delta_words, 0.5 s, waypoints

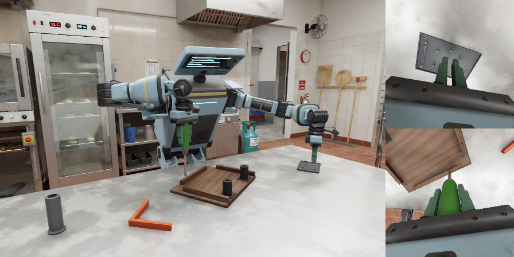R -35 226 943, 0 100 -1, -70 0 -72, 34. L 588 373 1132, 0 100 0, -41 0 -91, 10. Base. Camera 421, 0 19 98, 100 1 0

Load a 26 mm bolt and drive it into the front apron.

R down 5 close 10 L right 0 open 1 B500500500
